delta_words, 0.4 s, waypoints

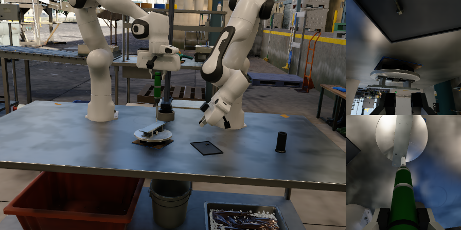R -58 248 1541, 0 100 1, -94 -1 33, 30. L 149 437 1463, -61 79 3, -1 3 -100, 17. Camera 1309, 1 27 96, 100 -4 0

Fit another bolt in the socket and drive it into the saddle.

R up 1 close 29 L right 8 down 10 away 3 tipnear 19 cw 28 tipright 8
